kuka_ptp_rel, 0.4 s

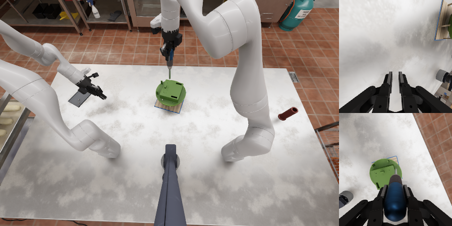R joints 59 37 42 62 -25 89 36, 482 17 302, -1 1 -100, 86 -52 -1, 34. L joints -47 43 -16 105 -11 60 57, 366 432 80, -18 -52 -83, -24 -80 56, 14. Camera -98 2 805, 44 1 -90, 3 -100 0

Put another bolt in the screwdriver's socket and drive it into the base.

R: PTP_REL {A1 0.30, A2 0.23, A3 -0.35, A4 2.76, A5 -0.02, A6 -2.82, A7 0.59}
R: GRIP(0.0)
L: PTP_REL {A1 8.28, A2 -6.00, A3 13.36, A4 3.15, A5 -1.77, A6 -6.30, A7 -20.13}
